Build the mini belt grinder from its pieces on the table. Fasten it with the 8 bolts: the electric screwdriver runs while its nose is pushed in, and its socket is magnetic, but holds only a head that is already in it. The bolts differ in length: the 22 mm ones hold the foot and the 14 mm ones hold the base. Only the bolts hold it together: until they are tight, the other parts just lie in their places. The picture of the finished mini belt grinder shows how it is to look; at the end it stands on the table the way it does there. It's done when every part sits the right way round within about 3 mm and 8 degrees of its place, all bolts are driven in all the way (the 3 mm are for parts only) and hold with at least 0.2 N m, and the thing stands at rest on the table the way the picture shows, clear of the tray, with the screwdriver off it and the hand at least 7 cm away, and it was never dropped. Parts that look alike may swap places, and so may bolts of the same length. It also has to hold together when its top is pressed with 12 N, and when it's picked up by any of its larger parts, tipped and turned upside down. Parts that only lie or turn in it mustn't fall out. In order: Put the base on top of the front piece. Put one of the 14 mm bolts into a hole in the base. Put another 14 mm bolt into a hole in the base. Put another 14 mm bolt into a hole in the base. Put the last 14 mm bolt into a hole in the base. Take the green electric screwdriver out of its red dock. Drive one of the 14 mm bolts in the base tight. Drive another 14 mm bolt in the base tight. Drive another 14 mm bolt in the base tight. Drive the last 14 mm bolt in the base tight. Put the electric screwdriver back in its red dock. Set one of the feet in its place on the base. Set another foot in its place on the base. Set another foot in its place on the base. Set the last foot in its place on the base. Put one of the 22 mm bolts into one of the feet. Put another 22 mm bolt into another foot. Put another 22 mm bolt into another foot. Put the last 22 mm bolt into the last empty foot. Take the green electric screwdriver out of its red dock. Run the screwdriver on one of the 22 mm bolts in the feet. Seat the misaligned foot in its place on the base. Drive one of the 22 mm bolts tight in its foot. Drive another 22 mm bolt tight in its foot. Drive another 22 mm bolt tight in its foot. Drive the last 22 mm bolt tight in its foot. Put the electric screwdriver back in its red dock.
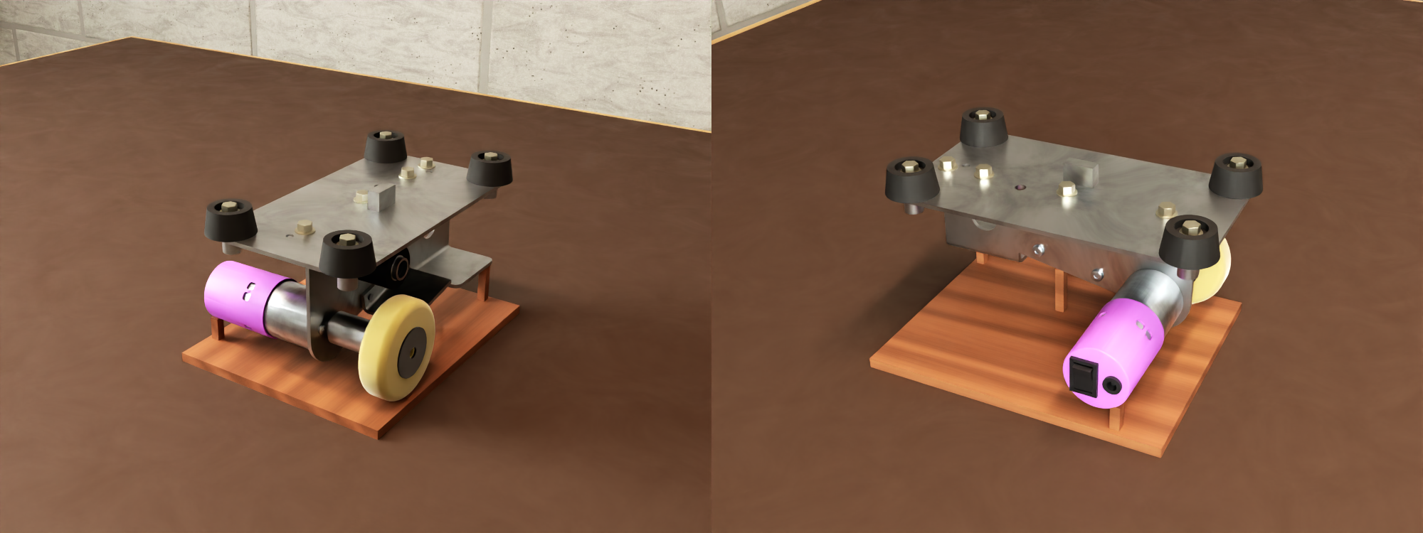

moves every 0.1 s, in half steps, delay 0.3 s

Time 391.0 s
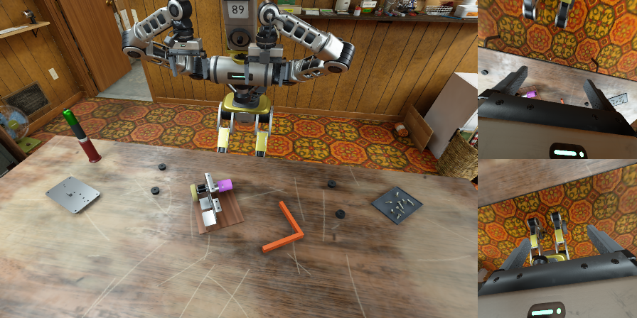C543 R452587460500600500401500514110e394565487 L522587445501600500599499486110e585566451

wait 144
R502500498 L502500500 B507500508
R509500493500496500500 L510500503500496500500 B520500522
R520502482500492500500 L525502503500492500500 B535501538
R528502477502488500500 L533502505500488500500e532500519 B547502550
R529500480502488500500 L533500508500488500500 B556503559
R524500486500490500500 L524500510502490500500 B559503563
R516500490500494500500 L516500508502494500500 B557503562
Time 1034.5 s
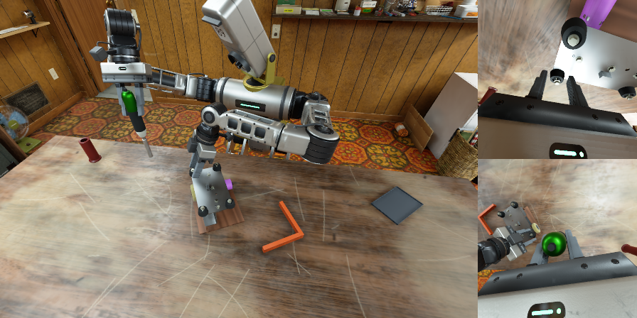C543 R429581381501591458400500498031e396577449 L463632377462591486536500407039e552589362

L501478498
L500490500
L500496500
hold
hold
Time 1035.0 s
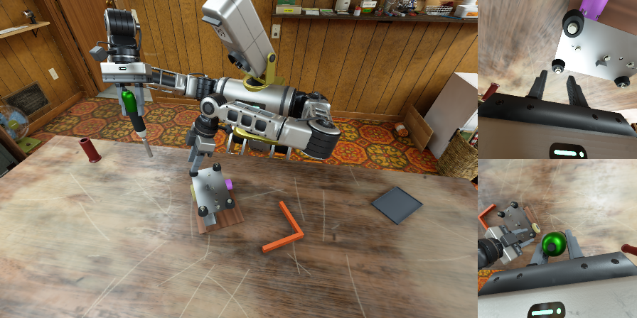C543 R429581381501591458400500498031e396577449 L463625377462591486536500407039e552586363

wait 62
R504498501 L504498498500498500500
R517500497 L512498494501496498500
R536500494 L525496486502492497500
R563500489 L545492476502486494500
R586500484e527474463 L564488467503482492500
R608506477 L577488459504478491500
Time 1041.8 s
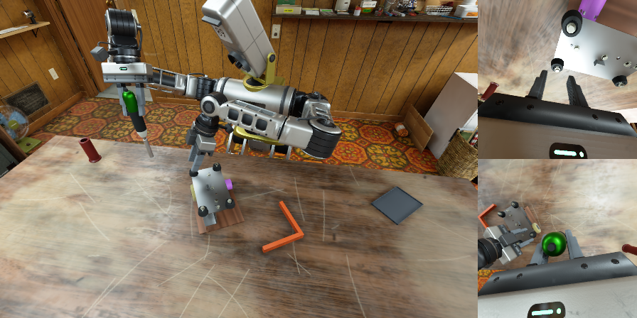C543 R430581381501591458400500498031e396577448 L464624376463592485537500407039e552585363

R610510479497500500500 L585492455505476489500e566490498
R592512483 L587494455508474489500
R564512490 L589496456508474489500
R536512494 L593498454508474489500
R516508499 L593498451508474489500
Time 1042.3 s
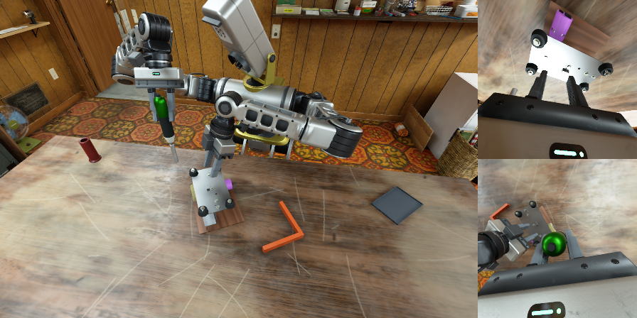C543 R453583376500590457400499498031e404571437 L481622367472594483553500415039e566584362

L590496452509474491500
L589494453509474491500
L591494453510474490500
L591494450510474490500e551500518
R500498500 L587494452510474493500
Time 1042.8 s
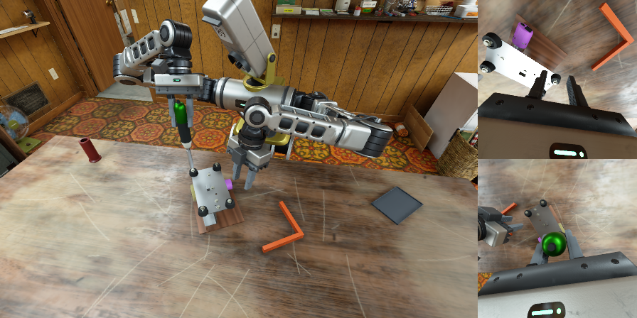C543 R463585374500590457400499498031e408569432 L505621354485598485572501430039e584585363

L585494455510474493500
L583496454510474493500
L580496455509476494500
L575498461509478494500
L564498470508482496500e522492514
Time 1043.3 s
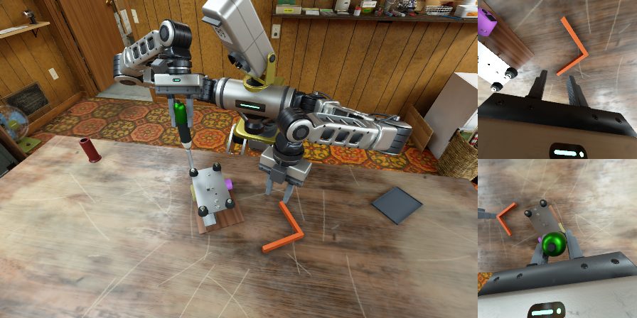C543 R463585374500590457400500498031e408569432 L529619342495600492586501450039e598586368

L543498479505488496500
L521498488501492498500e507486508
hold
hold
L500500500
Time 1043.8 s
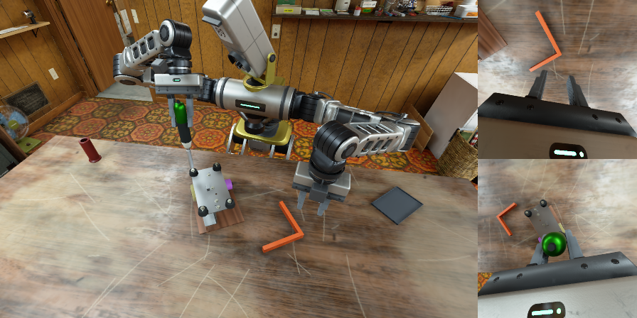C543 R463585374500590457400499498031e408569432 L547619332499600500594501466039e604586371

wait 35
R500500500
R499508504
R500514507
R498512506
R500508503
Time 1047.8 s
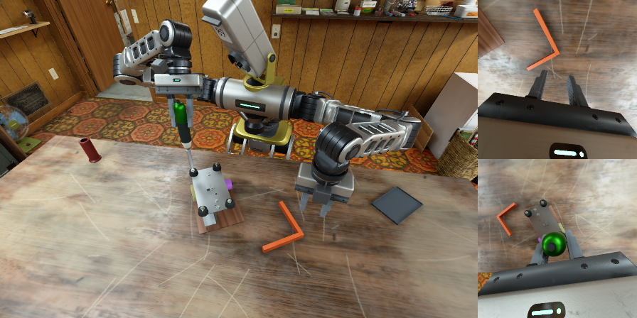C543 R463585374500590457400500498031e408569432 L548619332500600500595500468039e604585371

R500506500
R500504500
R499504502
R499504502
R499506502
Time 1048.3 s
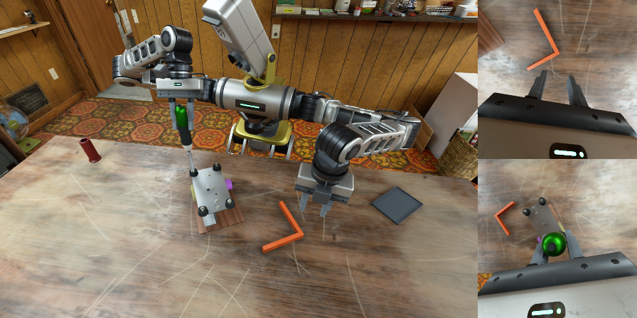C543 R463589375500590457400500498031e407571432 L548619332500600500595500468039e604585371

R499508502
hold
hold
R499508502
hold
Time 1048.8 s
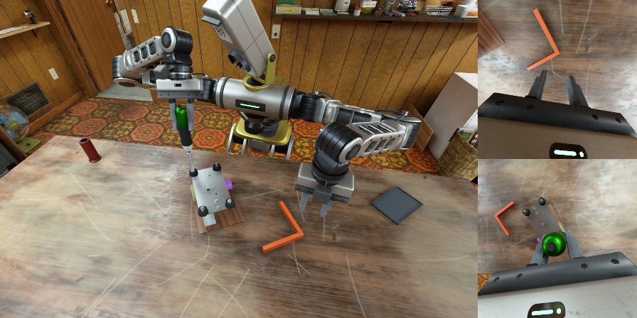C543 R463589375501590456400500498031e406571433 L548619332500600500595500468039e604585371

R500506503
hold
R503508502
hold
hold
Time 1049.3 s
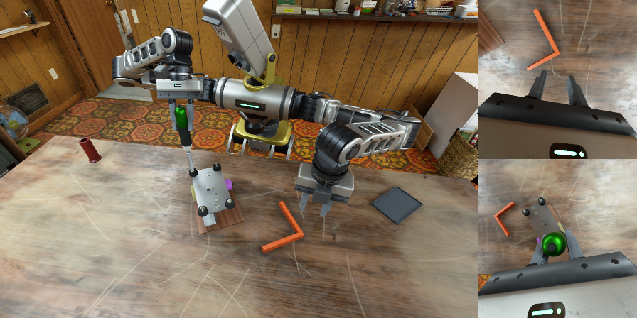C543 R462589376500589455400500498031e406571433 L548619332500600500595500468039e604585371

hold
hold
hold
Re502552457
R503508500
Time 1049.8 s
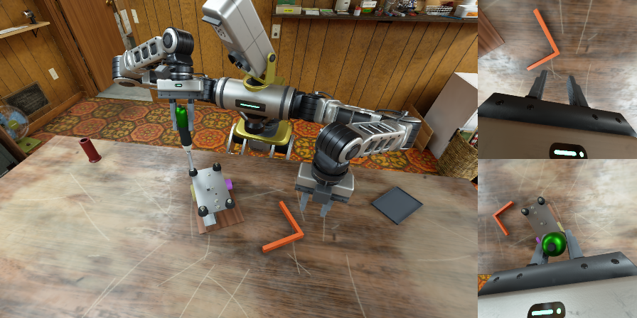C543 R462589376499590456400498498031e406571433 L548619332500600500595500468039e604585371

R500510497
R500502500e498496506
R501498498
R502494497e500486510
R502494497
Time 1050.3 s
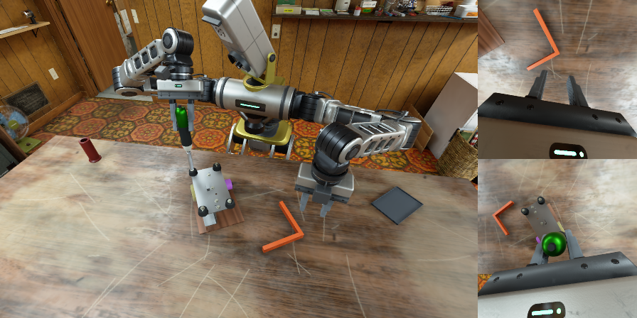C543 R462590376500590456400499498031e407577427 L548619332500600500595500468039e605585371

R502492497e499486512
hold
hold
hold
hold
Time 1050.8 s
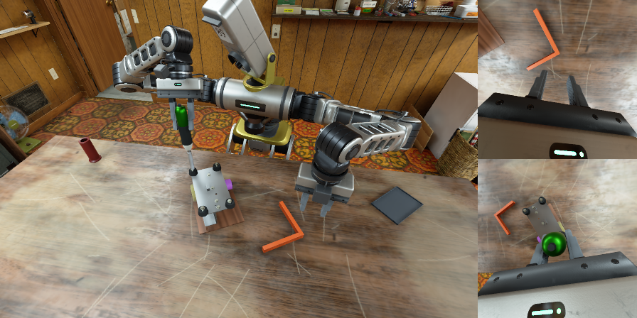C543 R463588375501590457400500498031e407574429 L548619332500600500595500468039e604586371

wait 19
R499504502
R500508503
R500508503
R500508500501498498500
R498508499
R500508500
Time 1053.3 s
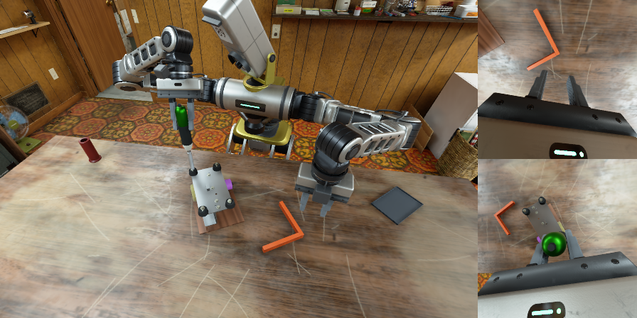C543 R463589376500590457400500498031e407574430 L548619332500600500595500468039e604586371

hold
R500508500
hold
hold
R501508498
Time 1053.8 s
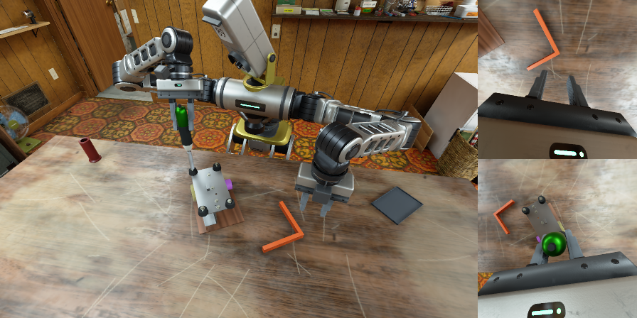C543 R463589376501590457400499497031e406574430 L548619332500600500595500468039e604586371

hold
hold
R501508498
hold
hold
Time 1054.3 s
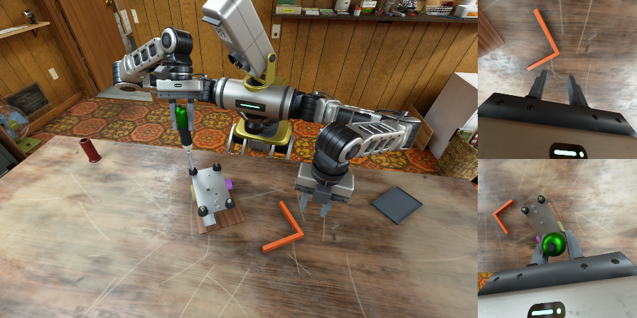C543 R462590376500590457400499497031e406574430 L548619332500600500595500468039e604586371

hold
hold
Re503534472
R504508498
R502508497500500497500
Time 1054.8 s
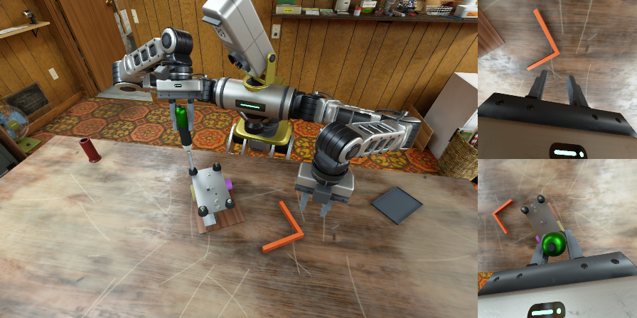C543 R462590376500590457400499497031e406574430 L548619332500600500595500468039e604586371

R501502498e497498508
R502498497
R502494497e497486510
R504492495
Re499486512
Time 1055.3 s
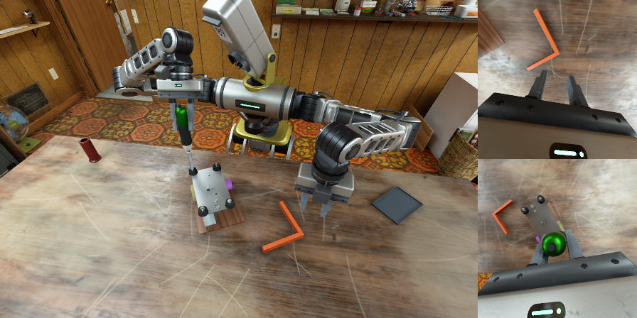C543 R462589376500590457400499498031e407577427 L548619332500600500595500468039e604586371

R501494498
R500494500
hold
hold
hold
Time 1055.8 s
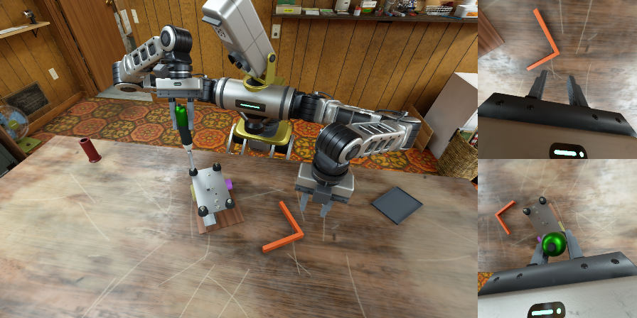C543 R463588376501590457400500497031e407574429 L548619332500600500595500468039e604586371

hold
hold
hold
hold
hold
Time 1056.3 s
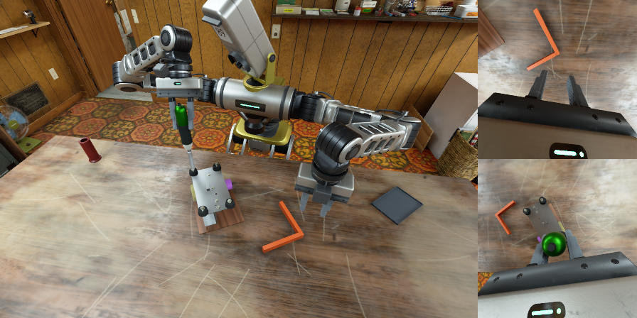C543 R463588376501590457400500497031e407574429 L548619332500600500595500468039e604585371

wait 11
R500500500
R499504502
R499506502
R499508502
R500510500
hold
R500508500
hold
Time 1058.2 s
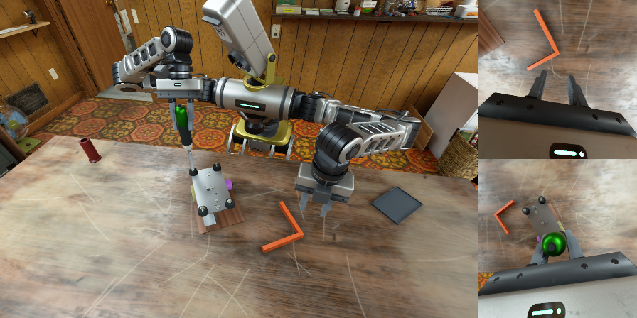C543 R462589376501590457400500498031e406575430 L548619332500600500595500468039e604585371

R501508498
R500508497
hold
R500508497
R501508498
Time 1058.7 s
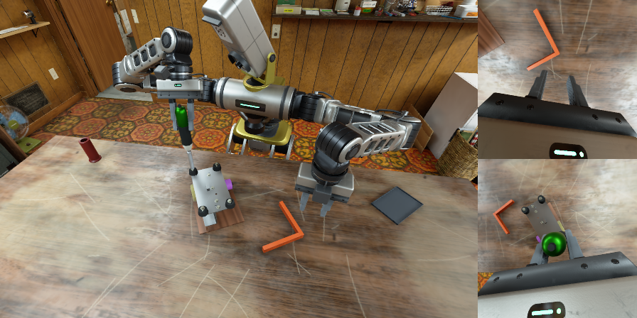C543 R462590376501590457400499498031e406575430 L548619332500600500595500468039e604585371

hold
R500508497
hold
hold
hold
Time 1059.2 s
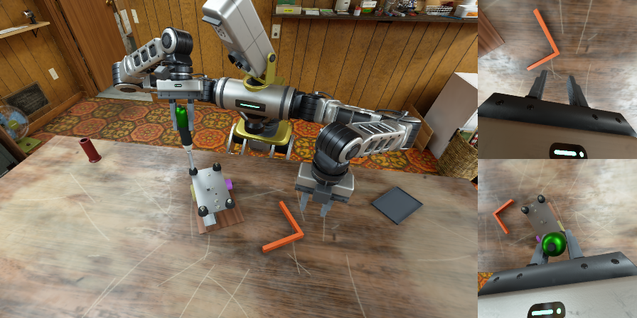C543 R462590377500590457400499498031e406575430 L548619332500600500595500468039e604585371

hold
Re502534474
hold
hold
R502504497e497494508
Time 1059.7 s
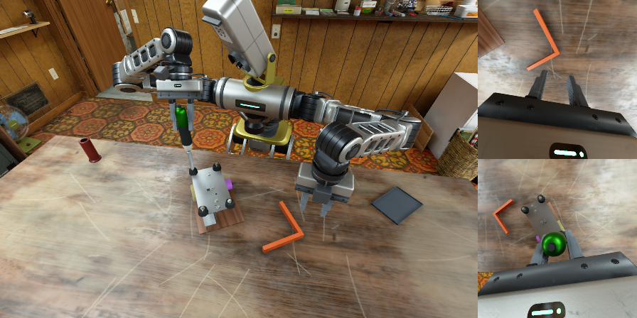C543 R462590377501590457400500498031e406575430 L548619332500600500595500468039e604585371

R502498497
R502494497e499486512
R502494494
R502494494e500486510
hold
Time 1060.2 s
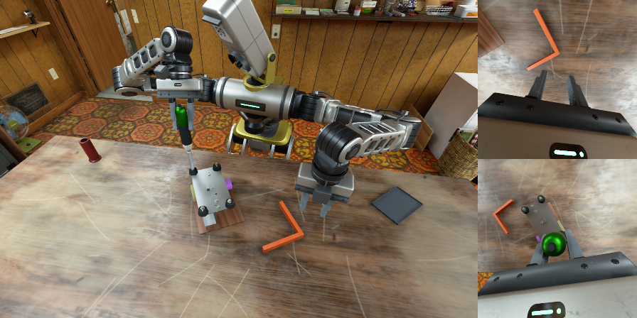C543 R462589376501590457400499498031e407577427 L548619332500600500595500468039e605585371

hold
hold
hold
hold
hold
hold
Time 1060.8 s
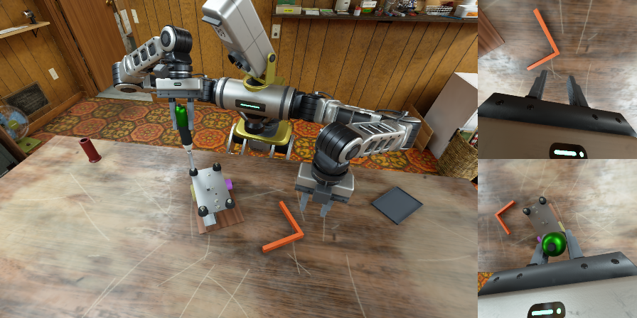C543 R463588376501590457400500497031e407575429 L548619332500600500595500468039e604585371

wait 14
R500500500
R500504500
R500510500
R500514500
hold
hold
R500508497
R498510499
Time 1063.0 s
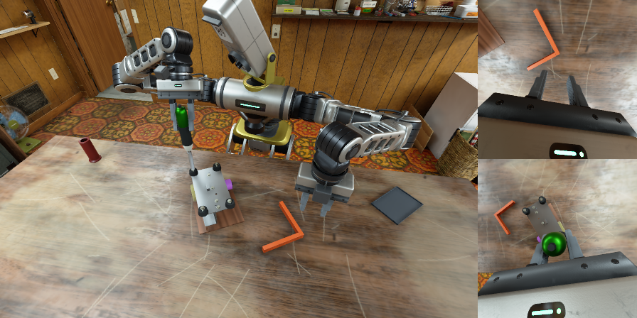C543 R463590376501590457400500498031e406575429 L548619332500600500595500468039e604585371

R496510502
hold
R500508500
hold
R499508502
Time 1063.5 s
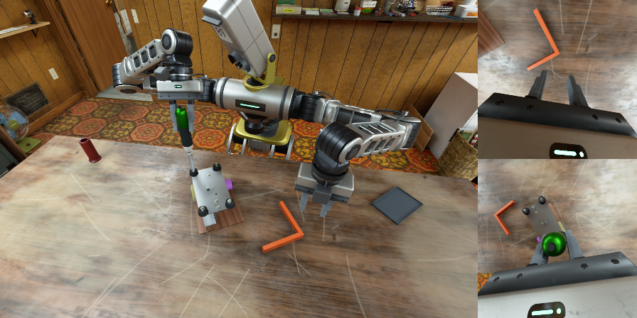C543 R463590376501590456400500498031e406576429 L548619332500600500595500468039e604585371

R499510502
hold
hold
hold
hold
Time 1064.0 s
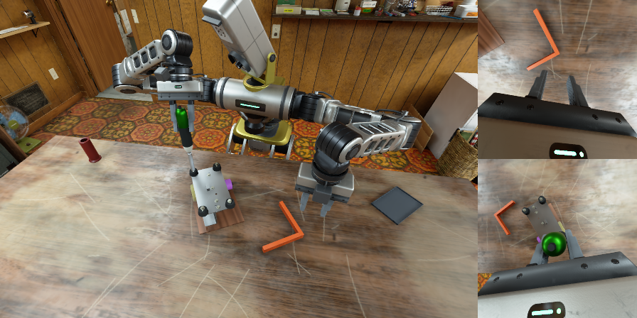C543 R463591376501590456400500498031e406576430 L548619332500600500595500468039e605585371

hold
Re506530472
R500508500
hold
R499508502
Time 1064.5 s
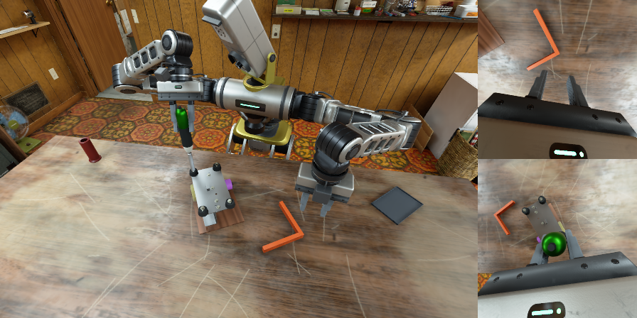C543 R463591376501590456400500498031e406576430 L548619332500600500595500468039e604585371

hold
hold
R500510500
hold
hold
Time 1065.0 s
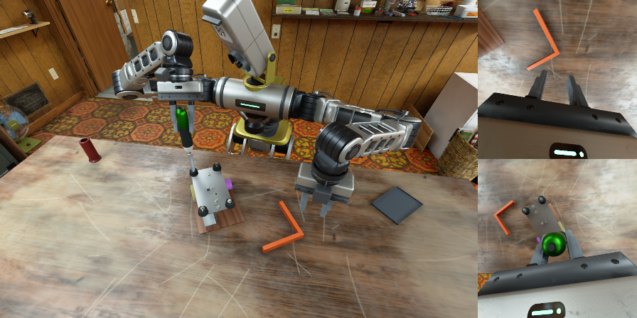C543 R463591376501590456400500498031e406580426 L548619332500600500595500468039e605585371

R498510499
hold
hold
hold
hold
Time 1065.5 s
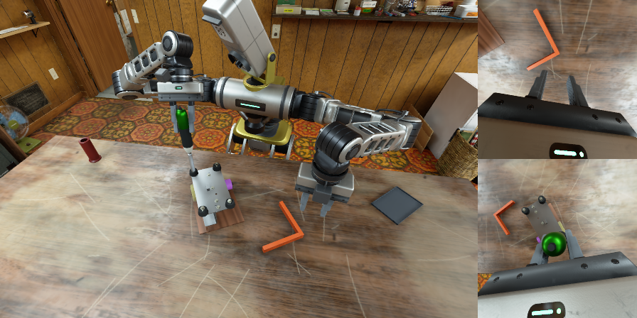C543 R463591376501590456400500497031e406580426 L548619332500600500595500468039e605585371

Re504514488
hold
R500510500
R499510502
hold
